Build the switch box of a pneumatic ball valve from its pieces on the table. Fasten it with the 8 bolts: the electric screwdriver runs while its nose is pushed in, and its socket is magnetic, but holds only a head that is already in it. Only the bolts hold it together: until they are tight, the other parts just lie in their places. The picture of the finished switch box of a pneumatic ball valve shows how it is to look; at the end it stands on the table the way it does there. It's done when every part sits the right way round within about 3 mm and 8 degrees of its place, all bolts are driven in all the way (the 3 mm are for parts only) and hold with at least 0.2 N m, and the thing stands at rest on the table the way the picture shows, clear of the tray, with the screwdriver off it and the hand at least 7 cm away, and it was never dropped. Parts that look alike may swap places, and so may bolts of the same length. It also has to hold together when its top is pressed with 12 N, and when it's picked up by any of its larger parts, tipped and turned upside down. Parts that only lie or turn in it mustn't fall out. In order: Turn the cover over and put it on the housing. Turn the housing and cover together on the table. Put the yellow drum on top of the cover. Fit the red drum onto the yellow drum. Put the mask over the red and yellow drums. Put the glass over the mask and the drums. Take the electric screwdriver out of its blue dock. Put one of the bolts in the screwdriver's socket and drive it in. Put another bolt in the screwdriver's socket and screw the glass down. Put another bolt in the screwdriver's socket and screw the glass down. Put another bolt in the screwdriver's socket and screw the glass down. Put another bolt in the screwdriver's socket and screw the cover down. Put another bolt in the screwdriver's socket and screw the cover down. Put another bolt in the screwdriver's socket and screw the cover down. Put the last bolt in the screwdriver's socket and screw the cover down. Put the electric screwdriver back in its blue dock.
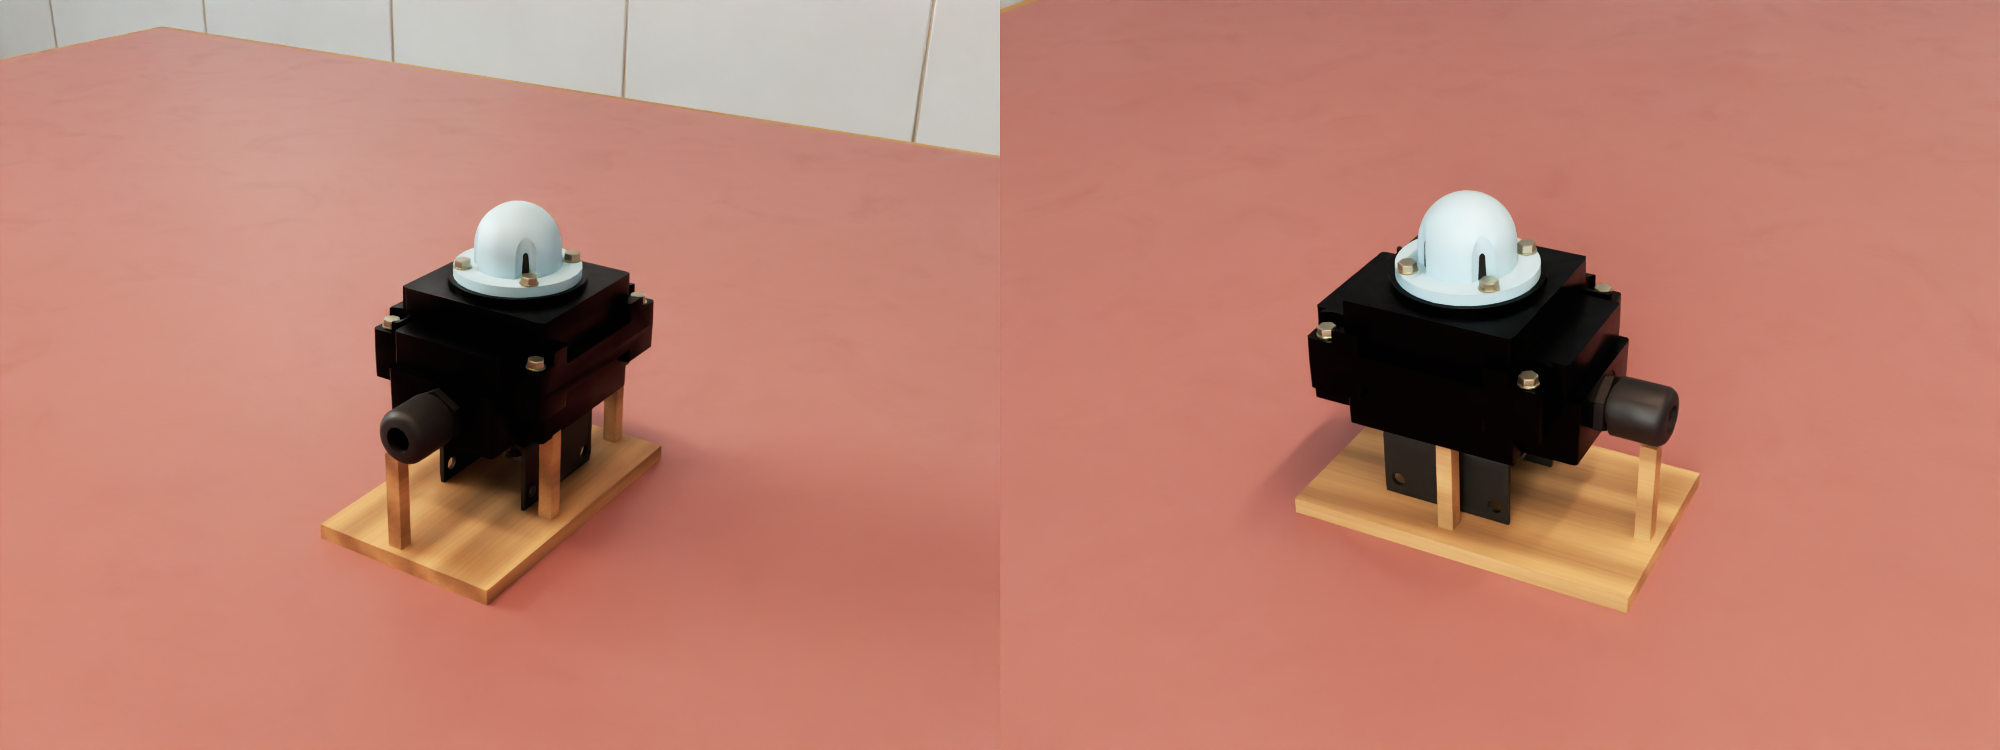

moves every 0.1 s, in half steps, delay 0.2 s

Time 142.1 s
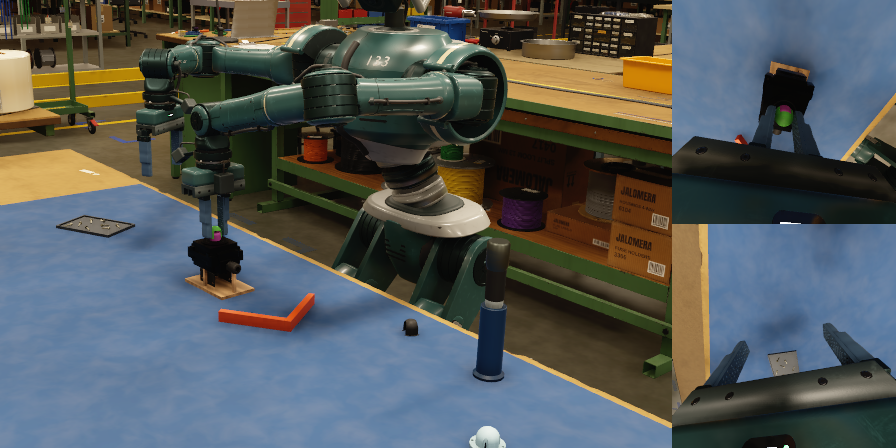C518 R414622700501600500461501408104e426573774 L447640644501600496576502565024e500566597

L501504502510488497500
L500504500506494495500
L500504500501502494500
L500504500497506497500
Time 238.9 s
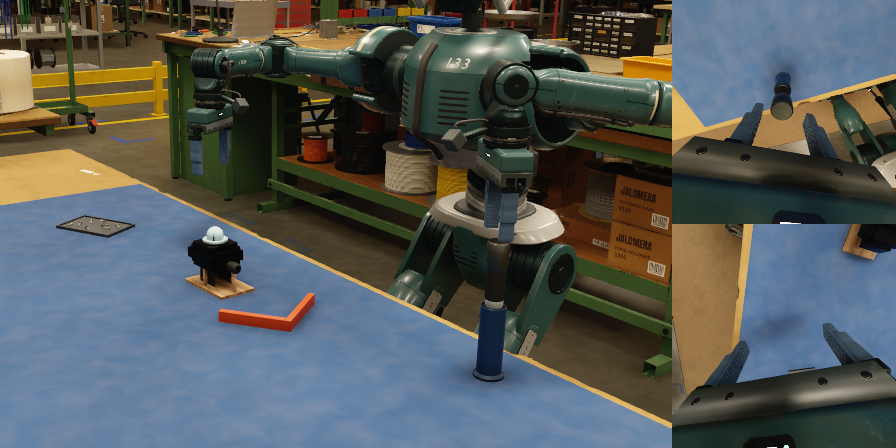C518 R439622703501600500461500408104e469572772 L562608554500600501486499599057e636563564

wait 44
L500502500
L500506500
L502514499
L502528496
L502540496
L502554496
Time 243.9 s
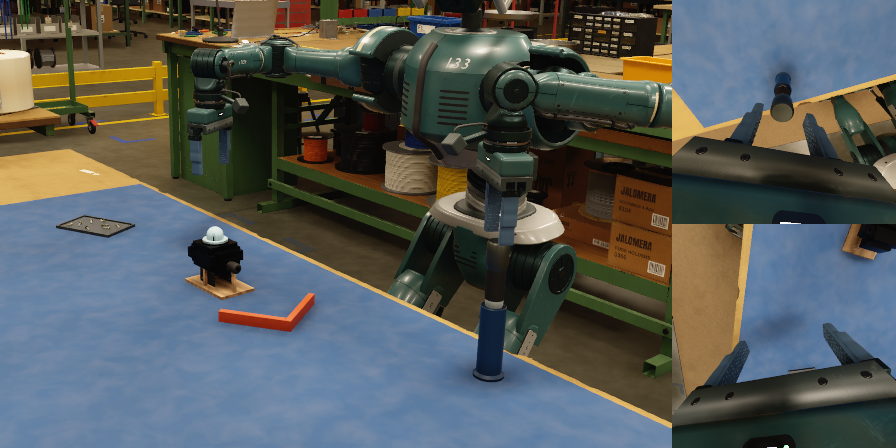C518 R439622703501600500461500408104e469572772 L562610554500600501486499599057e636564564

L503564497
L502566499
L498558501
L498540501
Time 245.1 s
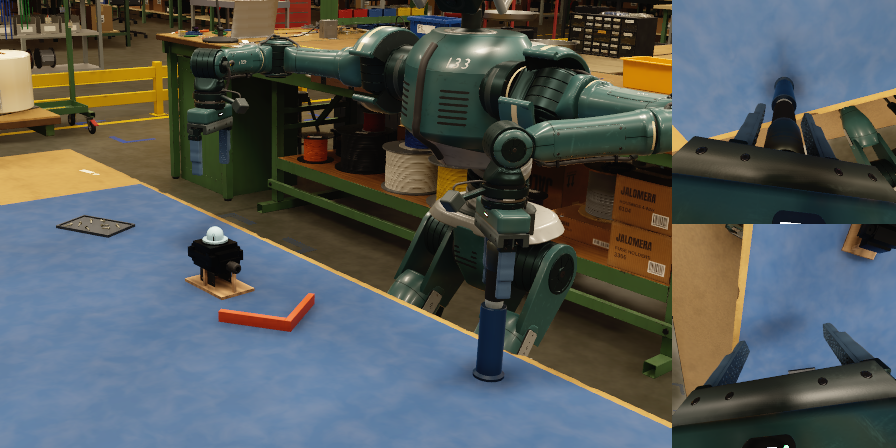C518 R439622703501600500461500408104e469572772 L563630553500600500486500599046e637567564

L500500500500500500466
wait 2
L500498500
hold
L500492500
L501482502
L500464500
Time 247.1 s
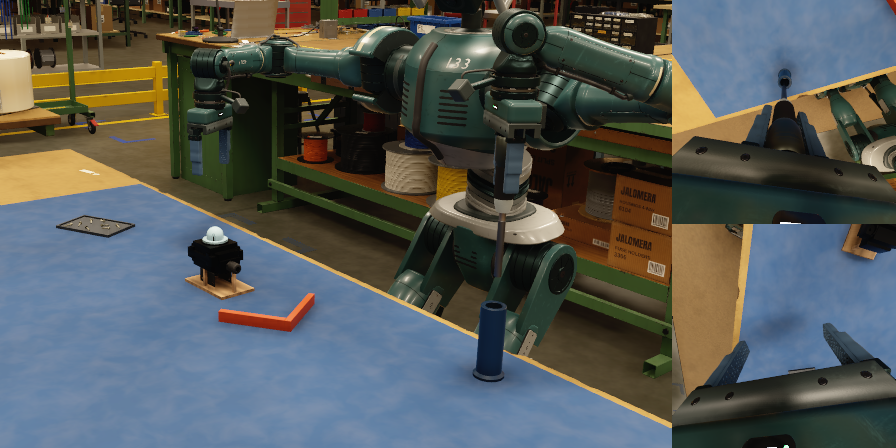C518 R439622703501600500461500408104e469572772 L563590553500600500486500599034e634560563

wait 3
B500499500
B501496500
B502491500
B502486500
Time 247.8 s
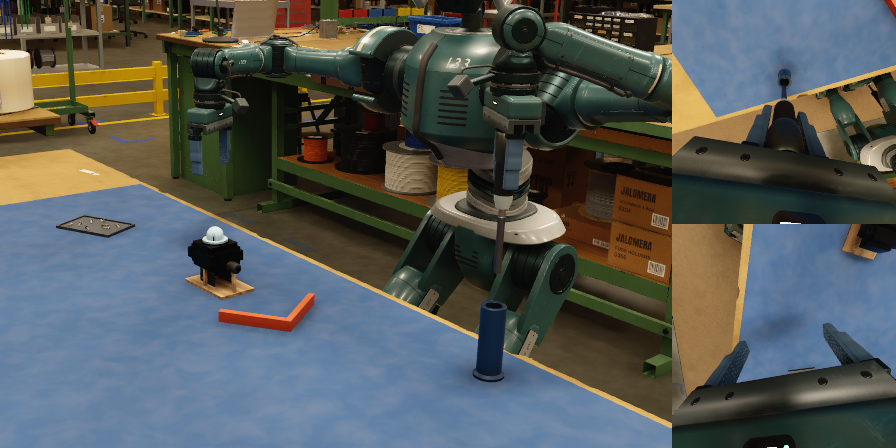C518 R439622703501600500461501408104e469572772 L563589553500600500486500599034e634559563

B503481500
B504477500
B505473501
B505469501
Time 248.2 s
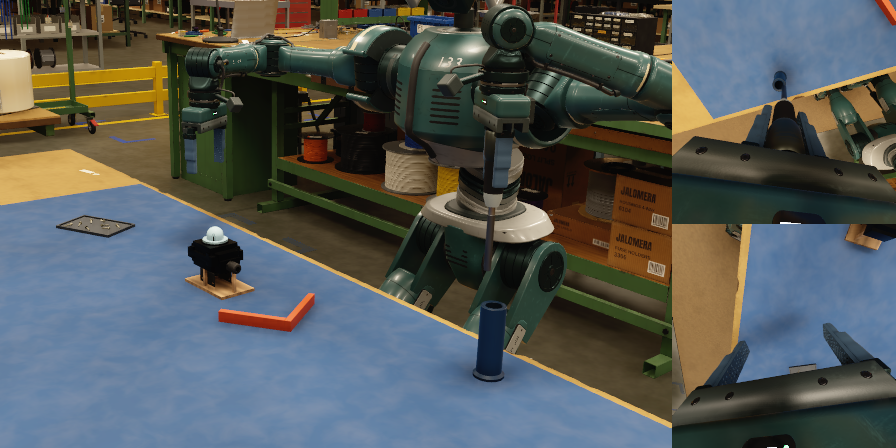C518 R435622707500600500461501408104e465572776 L559589557500600500486500599034e630559567

B505467500
B506464500
B507463500
B507462501
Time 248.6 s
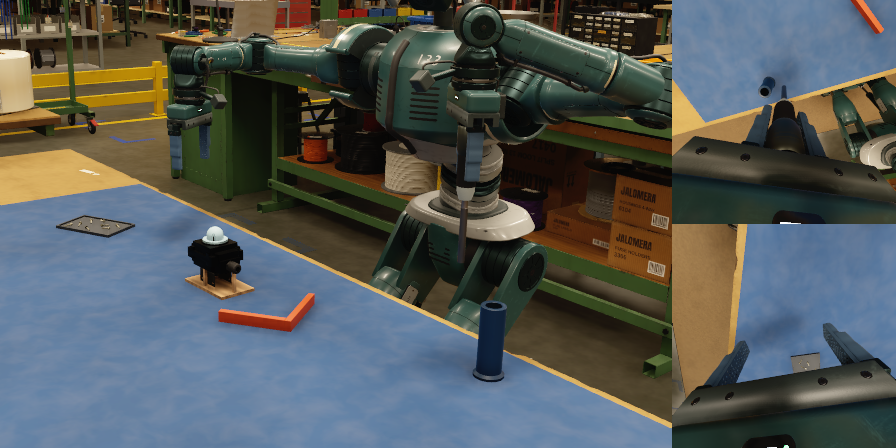C518 R425622715501600500461501408104e455572784 L550589565500600500486500599034e620559576

B506462500
B506462500
B506464500
B506466501
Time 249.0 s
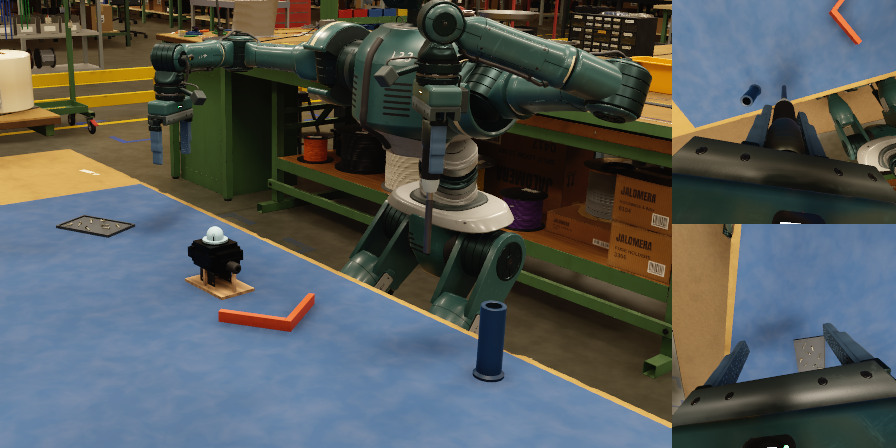C518 R413622726501600500461501408104e443572795 L538589576500600500486500599034e608559587

B505469501
B505472500
B504475500
B504479500
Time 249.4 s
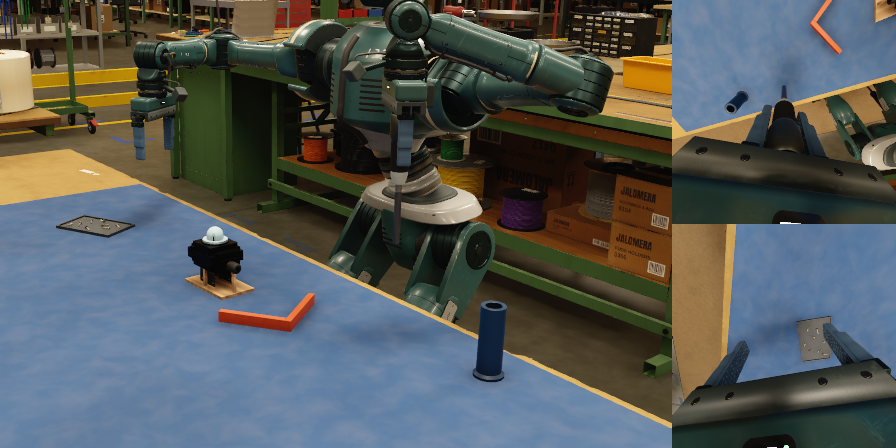C518 R402622736501600500461500408104e432572805 L527589586500600500486500599034e598559597

B503484500
B502488500
B501493500
hold
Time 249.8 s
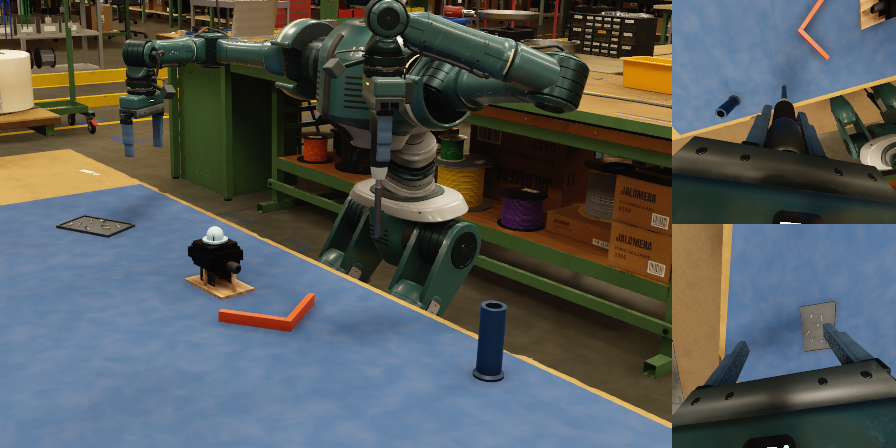C518 R395622742501600500461500408104e425572811 L520589593500600500486500599034e591559603

hold
hold
hold
hold
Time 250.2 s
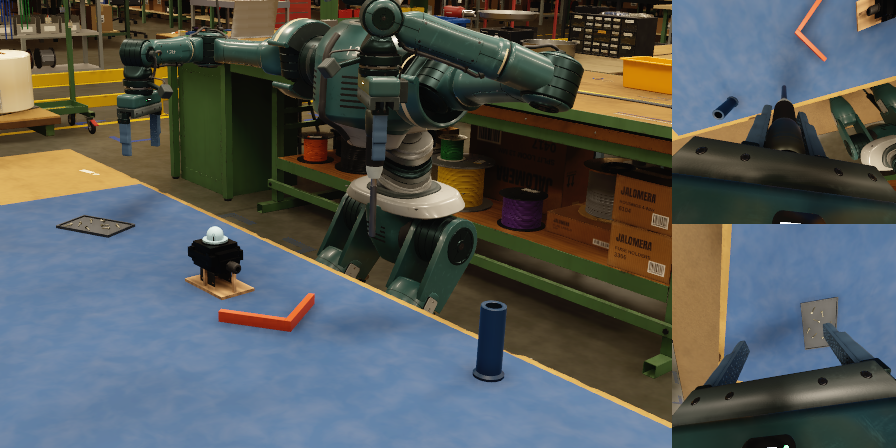C518 R394622744501600500461500408104e424572812 L519589594500600500486500599034e589559604

hold
hold
hold
hold
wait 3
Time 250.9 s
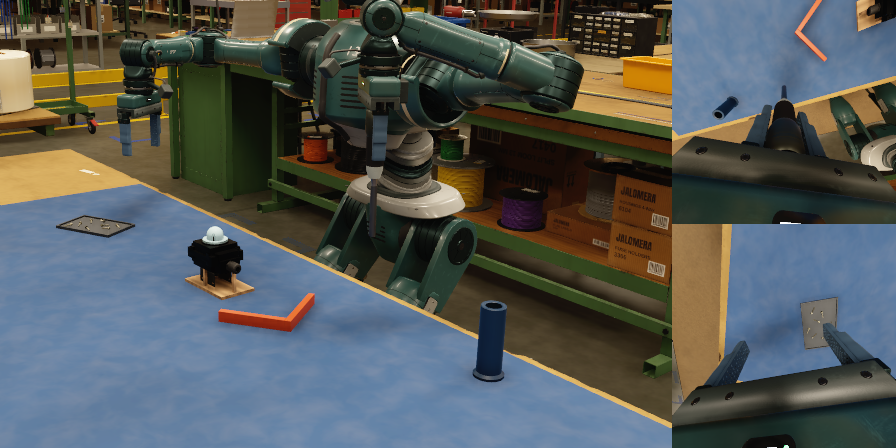C518 R394622744501600500461500408104e424572812 L519589594500600500486500599034e589559604

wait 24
R500502500500500500460 L498498501
R490508498500506500460 L489500506500494500500
R481520495500512500460 L476500515500486500500
R460536492500522500460 L452502529498472501500
R437552489500532500460 L430504541498460501500
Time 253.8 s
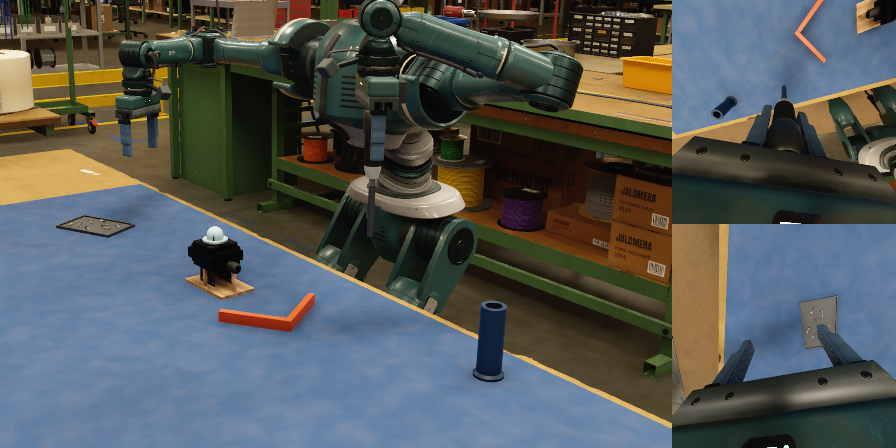C518 R393623743501600500459500409084e423572812 L517590595500600500483500599034e589559604

R423560488500540500460 L418506549498454501500
R421562485498542501460 L414504552498450501500e424448489
R422560484498540501460 L412504554500448500500
R426556485498536501465 L411504552501448502500
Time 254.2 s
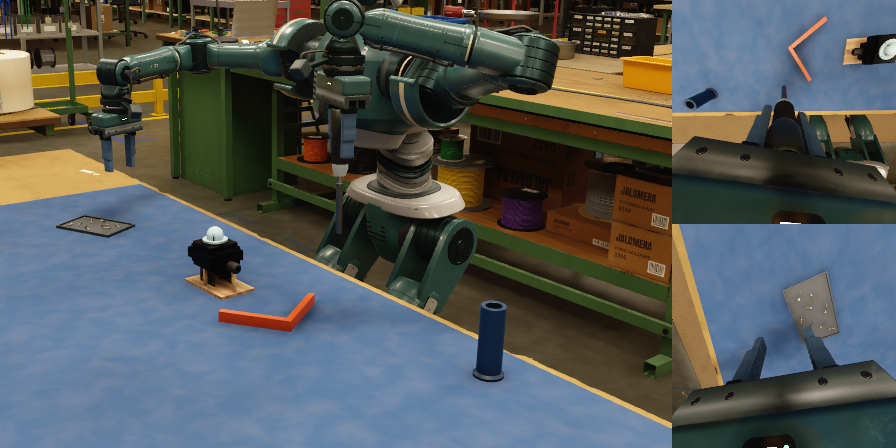C518 R379634741501600500438501421048e419575806 L503591603500600499455501589034e579552601

R439542488500528503500 L409504553501448502500
R460526492501516502500 L411504555501448502500e405456510
R481510495501508502500 L412504554500448503500
L409504553500448503500
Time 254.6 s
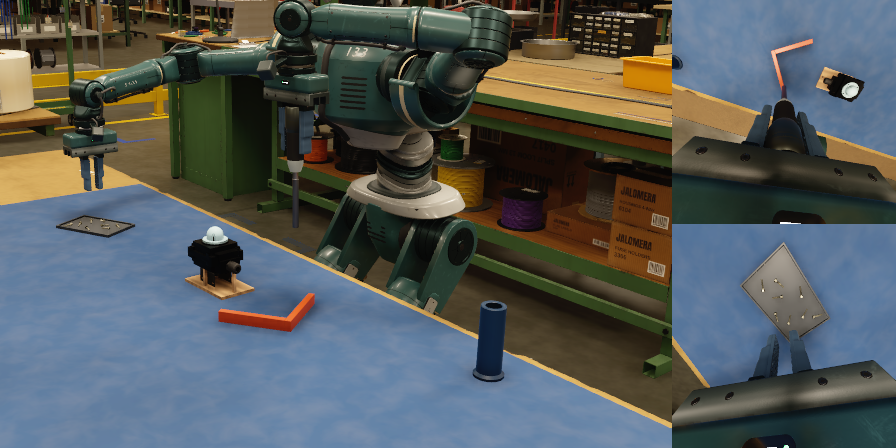C518 R366644738501600500422501438012e414580796 L484592614501600499425501567034e560542601

R500502500498500501500 L414504550501450502500
L421502546501454502500
L441500535501464502500
L464498522501476502500
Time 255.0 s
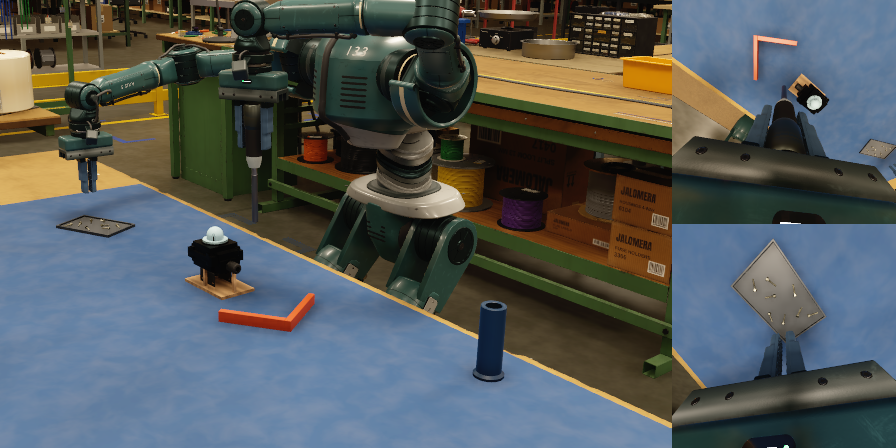C518 R364645738500600500420500439007e413580794 L466593626501600499406501535034e539535605

L485498510
hold
L500496500500500500500
hold
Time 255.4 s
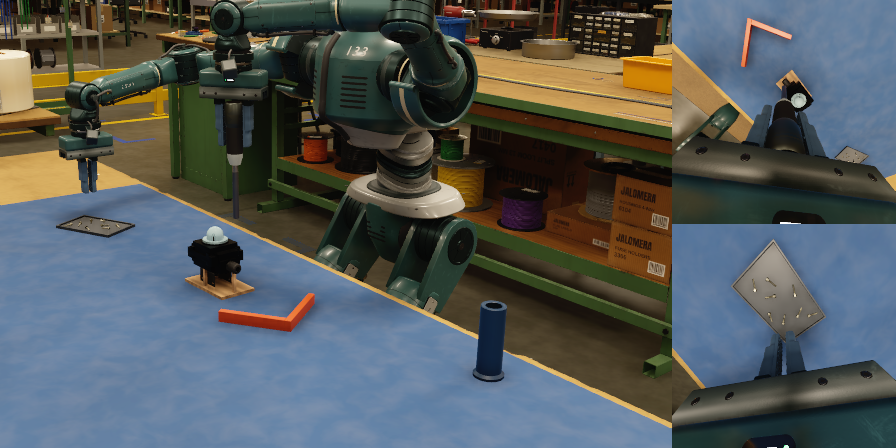C518 R364645738500600500420500439007e413580794 L459593630500600500402500521034e530533608

hold
hold
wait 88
R502500499500506500500
R503502497500516500500
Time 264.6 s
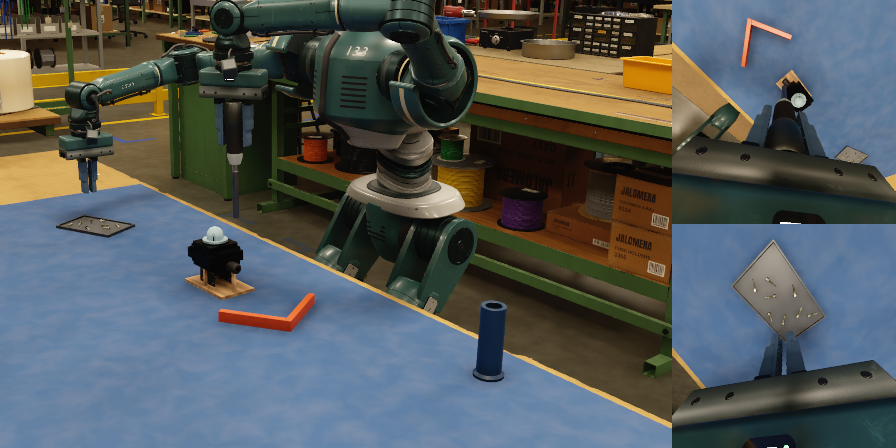C518 R364645738500600500420500439007e413580794 L459593630500600500402500521034e530533608

R509506495500534500500
R519510492500558500500
R525514490500576500500
R525514487500584500500
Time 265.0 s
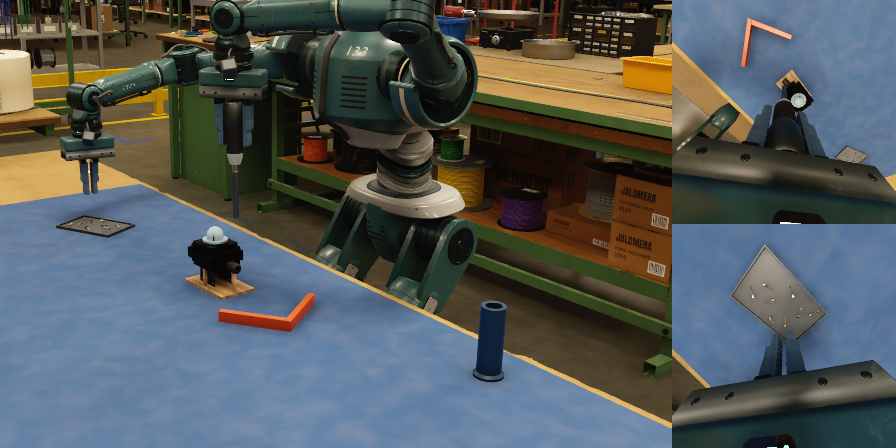C518 R365646737500600500411500455007e413580794 L459593630500600500402500521034e530533608

R525516487500588500500
R527518489500590500500e501500502
R525520490500588500500
R521524491500590500500
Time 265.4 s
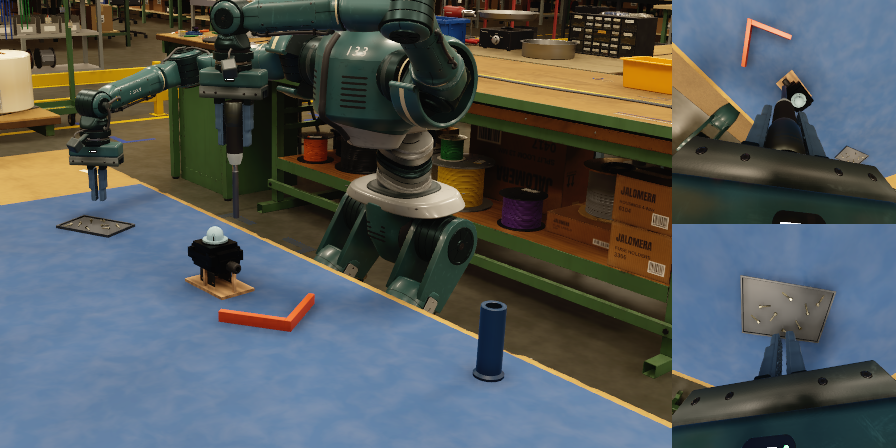C518 R371650734500600500401500515007e413582795 L459593630500600500402500521034e530533608

R518528493500584500500
R513528494500568500500
R509526495500548500500
R506522498500528500500
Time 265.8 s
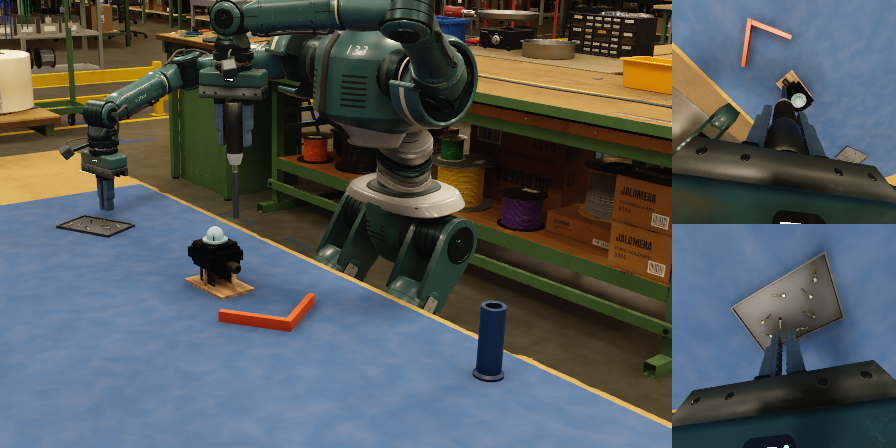C518 R375655733500600500428500570007e414583795 L459593630500600500402500521034e530533608

R503514500500512500500
hold
hold
hold
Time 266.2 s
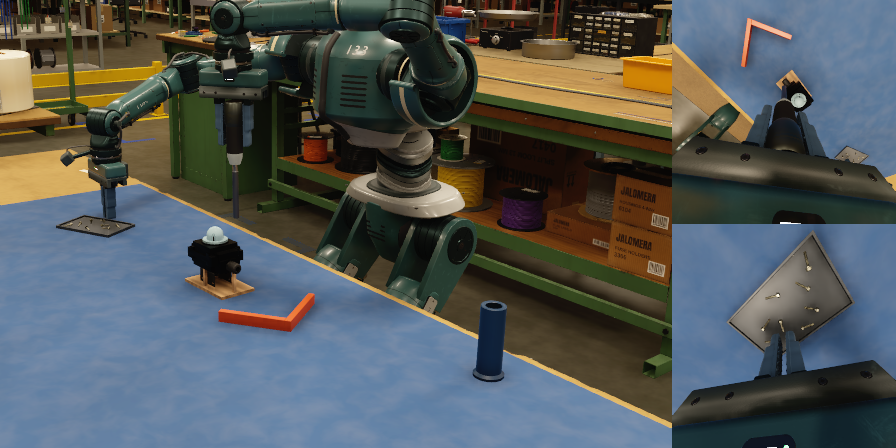C518 R376659732500600500442500582007e414585794 L459593630500600500402500521034e530533608

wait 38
R499502498
R497506497
R497512497500498500500
R496512498500496500500
R497510500
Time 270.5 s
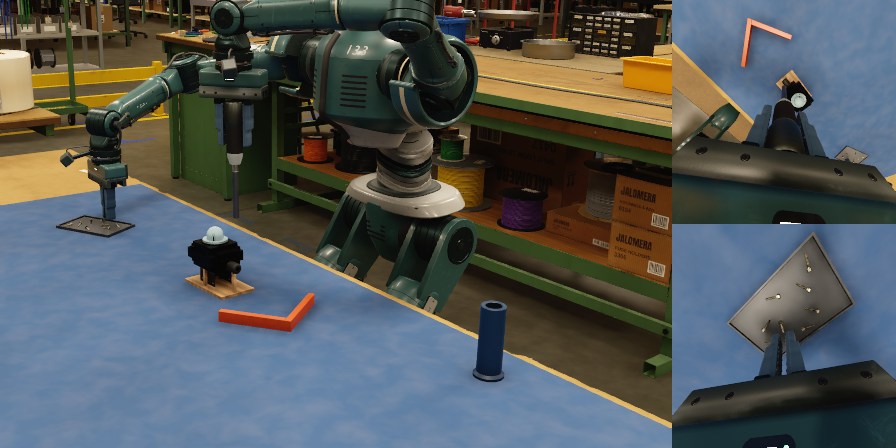C518 R376659732500600500442500581007e414585793 L459593630500600500402500521034e530533608

R499510498498498501500
R499512498498498501500
R499512498
R500510500
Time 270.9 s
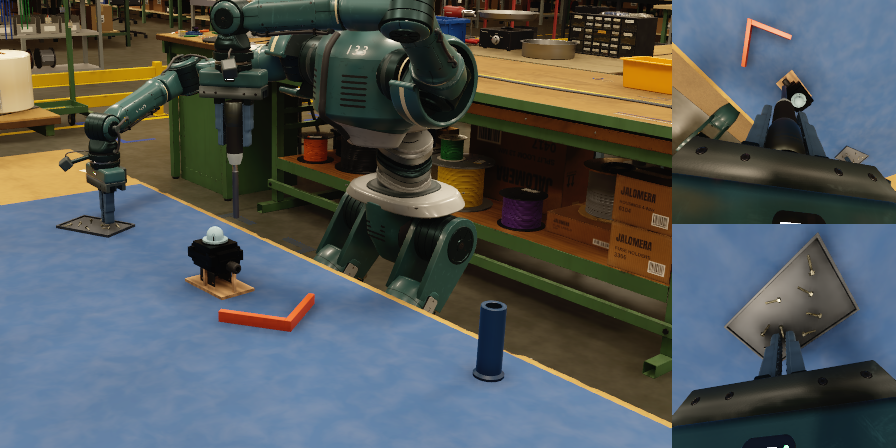C518 R375662731500600500440500580007e413586793 L459593630500600500402500521034e530533608

R501508502
R500500500
hold
hold
